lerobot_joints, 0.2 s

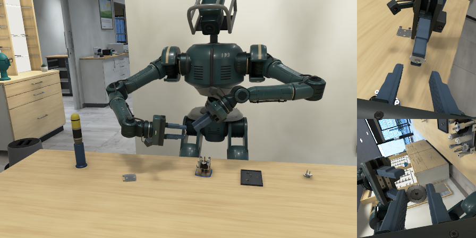R joints 63 44 -83 77 -19 71 -12, 454 -86 155, -27 95 -14, 0 -14 -99, 29. L joints 72 40 -85 115 -106 35 1, 438 -34 177, 24 -79 -57, -96 -29 0, 40. Torso joints 361. Base. Camera 1528 118 530, -94 -19 -28, -19 98 -3
{"right_j1.pos": 63.0, "right_j2.pos": 43.9, "right_j3.pos": -83.0, "right_j4.pos": 76.8, "right_j5.pos": -19.1, "right_j6.pos": 70.6, "right_j7.pos": -11.6, "right_grip.pos": 27, "left_j1.pos": 72.2, "left_j2.pos": 40.1, "left_j3.pos": -84.9, "left_j4.pos": 114.8, "left_j5.pos": -106.3, "left_j6.pos": 34.8, "left_j7.pos": 1.5, "left_grip.pos": 37, "t1.pos": 361.5, "forward.pos": 0.0, "left.pos": 0.0, "turn_left.pos": 0.0}

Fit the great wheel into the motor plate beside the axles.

{"right_j1.pos": 62.6, "right_j2.pos": 43.6, "right_j3.pos": -82.9, "right_j4.pos": 76.4, "right_j5.pos": -17.8, "right_j6.pos": 71.1, "right_j7.pos": -9.9, "right_grip.pos": 22, "left_j1.pos": 72.2, "left_j2.pos": 40.1, "left_j3.pos": -84.9, "left_j4.pos": 114.8, "left_j5.pos": -106.3, "left_j6.pos": 34.8, "left_j7.pos": 1.5, "left_grip.pos": 37, "t1.pos": 361.6, "forward.pos": 0.0, "left.pos": 0.0, "turn_left.pos": 0.0}
